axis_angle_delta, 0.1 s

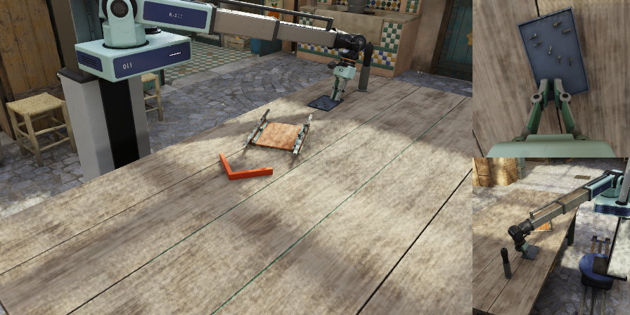R 538 660 21, -5 -33 -94, -99 15 0, 10. Base. Camera 1292 -750 610, -60 63 -50, 73 68 0

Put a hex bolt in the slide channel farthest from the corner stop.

gripper: 0.5
base: 0.0 0.0 0.0
